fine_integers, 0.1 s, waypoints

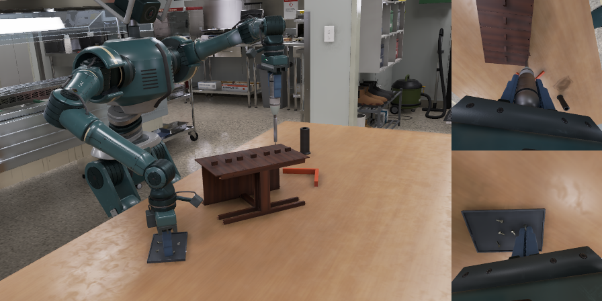R 461 -453 15, 0 0 -100, 70 -72 0, 2. L 529 73 332, 0 0 -100, -72 70 0, 34. Base. Camera 1140 -1267 595, -49 82 -29, 86 50 -5
46058,-45324,1502,-29102,-11804,-42,184,52854,7323,33151,-12214,28943,-4,3388,0,0,0

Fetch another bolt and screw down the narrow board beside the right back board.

45997,-45342,1372,-29037,-11854,-30,0,52851,7323,33051,-12215,28925,-174,0,2,-62,0
